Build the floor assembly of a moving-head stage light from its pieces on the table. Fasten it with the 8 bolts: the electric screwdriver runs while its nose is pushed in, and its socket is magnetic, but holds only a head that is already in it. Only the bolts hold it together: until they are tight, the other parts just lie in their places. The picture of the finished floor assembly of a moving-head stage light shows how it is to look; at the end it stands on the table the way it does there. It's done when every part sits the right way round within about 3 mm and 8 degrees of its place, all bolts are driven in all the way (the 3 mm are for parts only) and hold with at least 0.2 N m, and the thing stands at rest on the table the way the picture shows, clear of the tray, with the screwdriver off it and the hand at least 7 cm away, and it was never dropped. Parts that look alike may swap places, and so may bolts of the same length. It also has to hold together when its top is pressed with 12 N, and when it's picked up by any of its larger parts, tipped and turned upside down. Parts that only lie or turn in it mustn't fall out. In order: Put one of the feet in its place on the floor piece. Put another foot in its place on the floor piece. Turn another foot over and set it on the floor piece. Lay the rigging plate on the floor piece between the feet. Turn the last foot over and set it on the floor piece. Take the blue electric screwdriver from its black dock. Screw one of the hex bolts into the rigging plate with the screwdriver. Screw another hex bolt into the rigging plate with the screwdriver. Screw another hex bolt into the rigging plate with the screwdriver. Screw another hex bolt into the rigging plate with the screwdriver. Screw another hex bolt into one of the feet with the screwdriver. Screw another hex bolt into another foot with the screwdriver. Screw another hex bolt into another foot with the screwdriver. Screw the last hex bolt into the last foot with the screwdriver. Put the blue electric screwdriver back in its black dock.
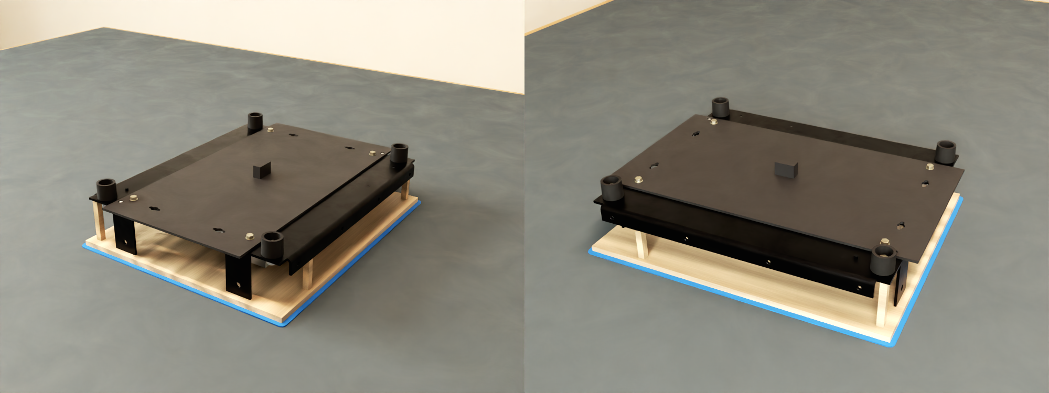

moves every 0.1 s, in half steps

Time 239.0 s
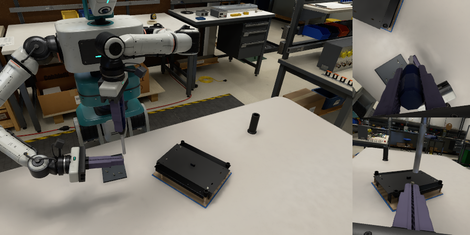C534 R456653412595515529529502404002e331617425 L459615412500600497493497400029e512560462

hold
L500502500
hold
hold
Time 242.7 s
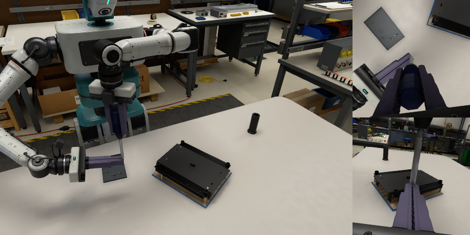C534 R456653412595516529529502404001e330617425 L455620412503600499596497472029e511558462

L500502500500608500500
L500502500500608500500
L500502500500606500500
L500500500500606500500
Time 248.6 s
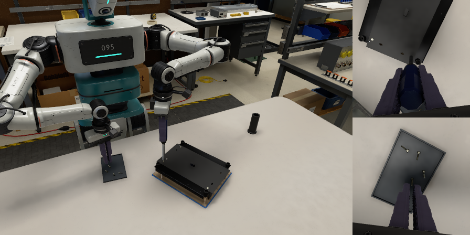C534 R432685441499600501419500441007e366605405 L492644436500600497494497400029e545575488

R500504500
hold
hold
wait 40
R500504500499498498500 L498500501
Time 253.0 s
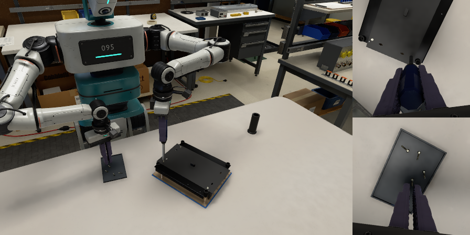C534 R432685441499600501419500441007e366605406 L492644436500600497494497400029e545575488

R499508498499494498500 L496502501
R499512498500488500500
R499514498500484500500 L498502501
R500514500500488500500
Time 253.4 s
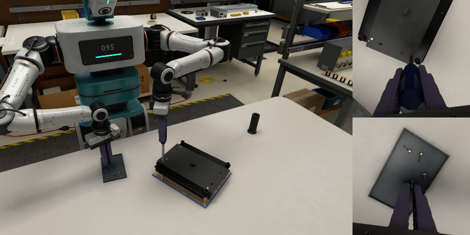C534 R432688441500600500424500435007e366606406 L492645436500600497494497400029e544576488

R499512498500494500500 L501500502
R500510500 L500500500
R500508500 L502502499
R500506500 L502504499
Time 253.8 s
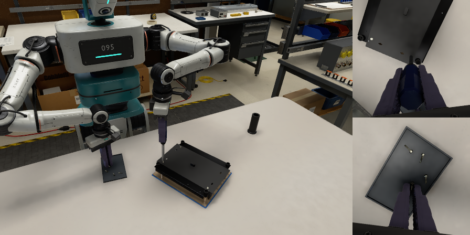C534 R432690441500600500426500433007e366607406 L492645436500600497494497400029e544576488

R500504500 L500504500
hold
R500502500 L500502500
L501504502
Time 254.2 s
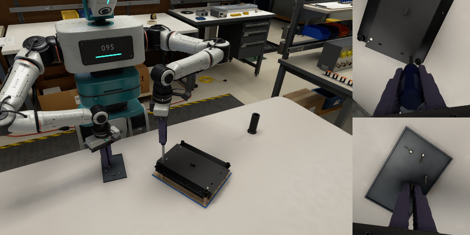C534 R432690441500600500426500433007e366607406 L492646436500600497494497400029e544577488

L501506502
L500506500
L500504500
hold
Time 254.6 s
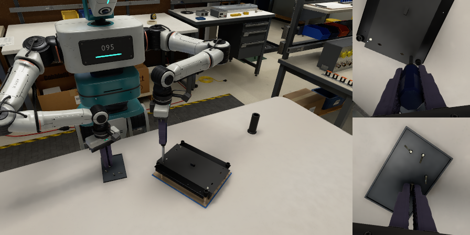C534 R432690441500600500426500433007e366607406 L492647436500600497494497400029e545577488

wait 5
R500502500500500500493
L500504500
L501508502
L501514502
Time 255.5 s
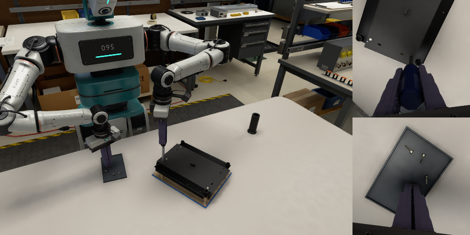C534 R432690441500600501426500433002e366607406 L492648436500600497494497400029e545577488

L501516504
L503514503
hold
hold
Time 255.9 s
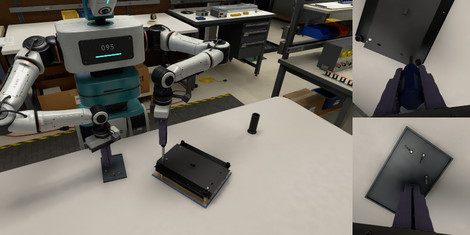C534 R432690441500600500426500433002e366607406 L492648436499600496494496400029e545578489

L501514502
R499486498
R499468496
R500460489499492498500
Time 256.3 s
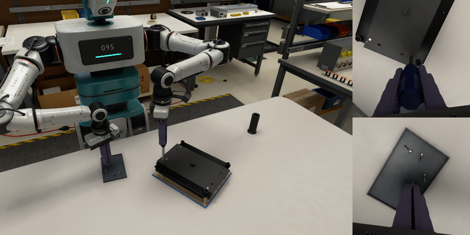C534 R432686440500600500427500432002e366605406 L492648436500600496494496400029e545578488

R500466483497480497500
R500474477495472493500
R500480470495466491500 L501514502
R501484468495464491500
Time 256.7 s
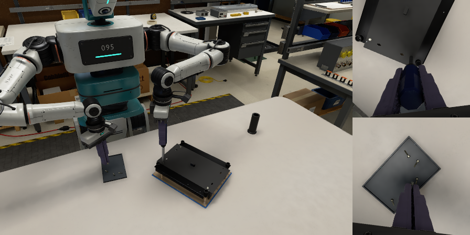C534 R431680435506600497444501417002e361600404 L492649436500600496494496400029e545578488

R501484468495464491500
R504484469493466488500
R509484473494468483500
R513484476494472479500e450478508 L501514502
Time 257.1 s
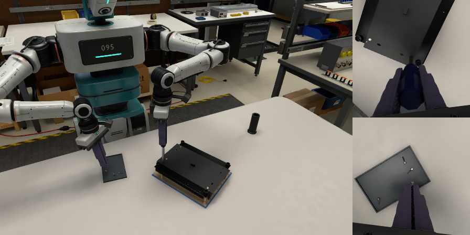C534 R432677429518598496467502406002e353595405 L492649436500600496494496400029e545578488

R514484480495474474500
R515486482497474474500
R517488483497474474500 L501514502
R520486484496474472500
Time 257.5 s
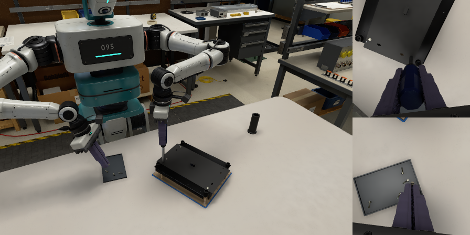C534 R436674425538593498487503401002e341592408 L492649436500600497494497400029e545578488

R518484485496474472500
R518484485499474473500 L501514504
R520484484499476473500
R523480487502480470500
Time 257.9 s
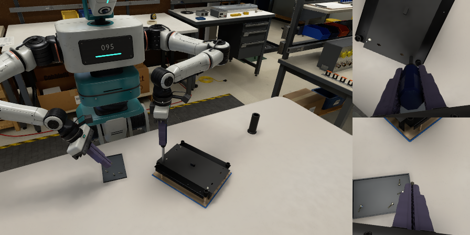C534 R439670422556583506507503400002e332590412 L492649436500600496494496400029e545578488

R526478489505482466500
R527478488505482466500 L501514502
R529478485505482466500
R530476483505484468500e492534514
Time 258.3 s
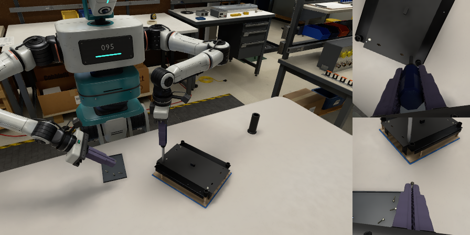C534 R445665419573565518521504402002e328590415 L492649436500600496494496400029e545578488

R530474483505486466500 L501514504
R529474487506488464500
R527472486508494463500 L501514502
R524472485510500462500
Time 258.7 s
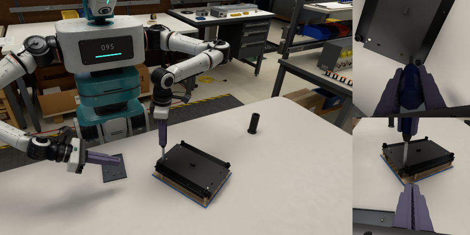C534 R451659416586543527528503404002e327602419 L492649436500600496494496400029e545578488

R524472485510500462500
R522476484509500467500 L501514504
R518480485507502472500
R513484489506502481500
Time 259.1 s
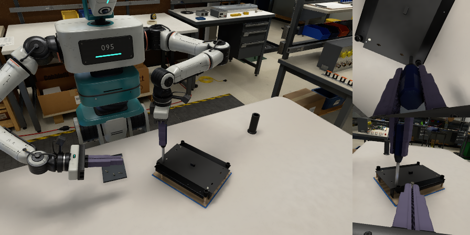C534 R455654413594520528528502404002e329614424 L492649436500600496494496400029e545578488

R509490495504500488500
R505494496
R504498499501500497500
hold
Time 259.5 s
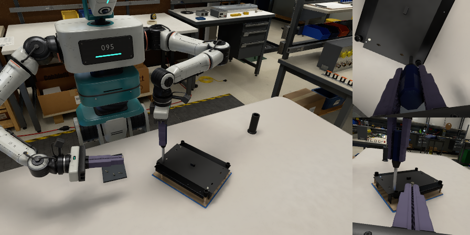C534 R456652412595515528528503404002e330616425 L492650436500600496494496400029e545578488

hold
L501514504
hold
hold
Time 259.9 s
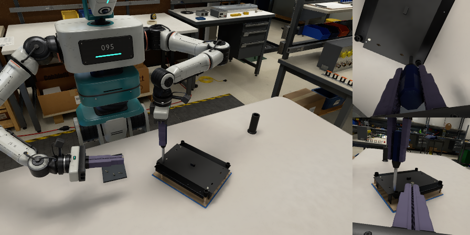C534 R456652412595515528528502404002e331617425 L492650436500600496494496400029e545578488

hold
hold
hold
hold
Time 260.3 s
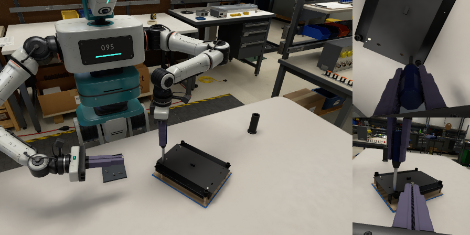C534 R456652412595515528528502404002e331617425 L492650436500600496494496400029e545578488

L501512504502504499500
L503500501
L503482501
L496464495
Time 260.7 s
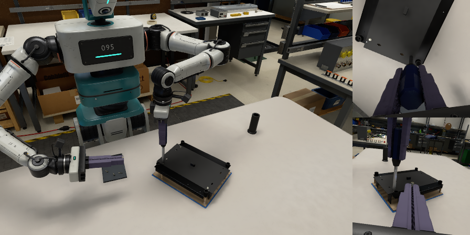C534 R457653412595515528528503404002e330617425 L492647436500600497493497400029e545578488

L483442489
L463438475
L448444463
L442446457
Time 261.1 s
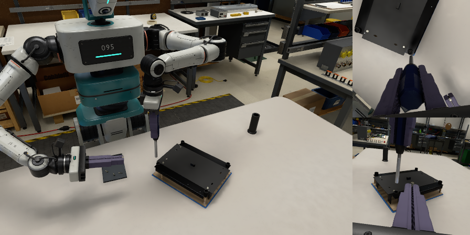C534 R457652412595515528528503404002e330617425 L483635430500600498493498400029e539572481

L439444456
L439446456e445464454
L441446455
L441446455
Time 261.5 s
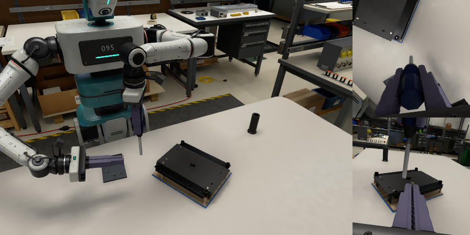C534 R456653412595515528528503404002e330617425 L470623420500600498493498400029e526565470

L440444458
L449452465
L458462473
L474484482
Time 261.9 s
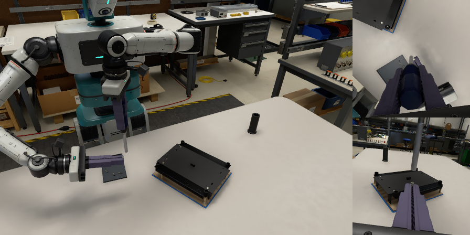C534 R456652412595515528528503404002e330617425 L460613413500600497493497400029e513559463

L488506491
L496514495
L499510498
L500504500
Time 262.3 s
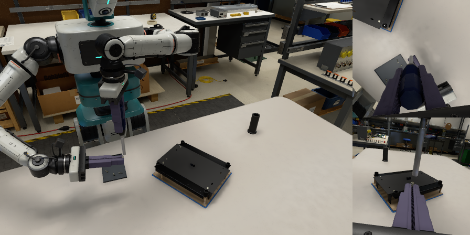C534 R457652412595515528528503404002e330617425 L459616412500600497493497400029e512560462

hold
L500500500
hold
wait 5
L496500501
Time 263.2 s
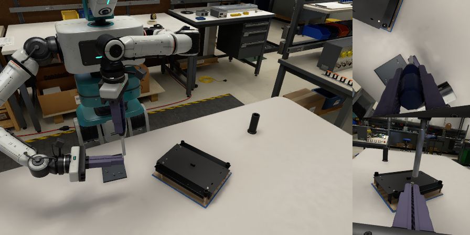C534 R457652412595515528528503404002e330617425 L459616412500600497493497400029e512560462

L494504502
L494508502
L494508500
L494504500
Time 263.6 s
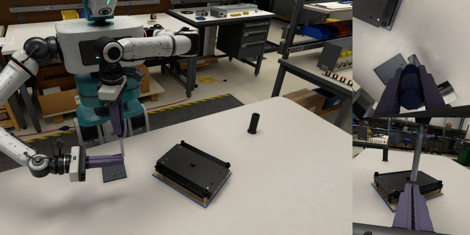C534 R457652412595515528528503404002e330617425 L457618412500600497493497400029e511561462

L496502499
L498502501
L501504502
L500504500
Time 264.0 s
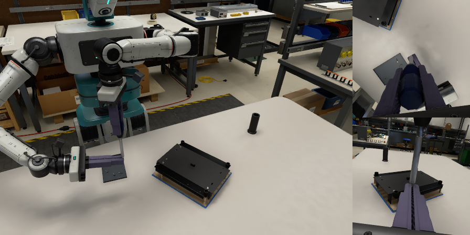C534 R456653412595515528528503404002e330617425 L457619413500600497493497400029e511561461

L500506500500498500500
L500506500500484500500
R500496500499500498500 L500504500500466500500
L500504500500436500500
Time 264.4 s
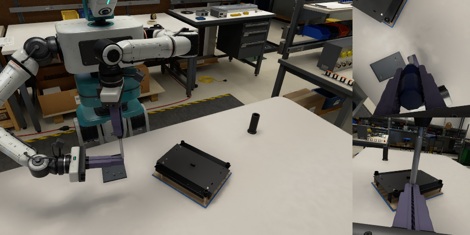C534 R456653412595516528528502404002e330617425 L457619412501600497512497401029e511562461

L500504500500406500500
L502504499500394500500
L503502501499392498500
L503502501499392498500
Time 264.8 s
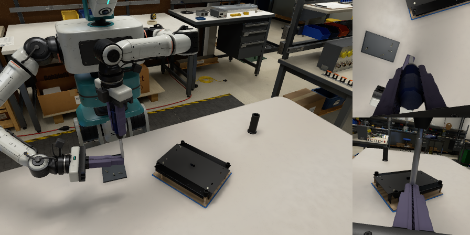C534 R456653412595515528528502404001e330617425 L455619412503600498580497439029e511560462

L502502499500392500500
L502502499500392500500
L502502499499394498500
L501502502499404498500
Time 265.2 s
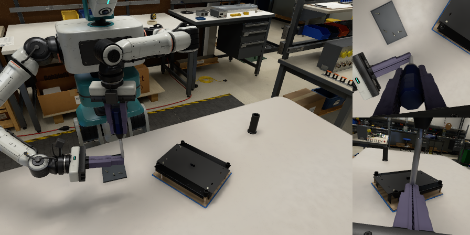C534 R456653412595515528528502404000e330617425 L455620411503600500599497515029e511557462

L503502501500424500500
L503502501500486500500
L500502500501552497500
L500502500501590497500
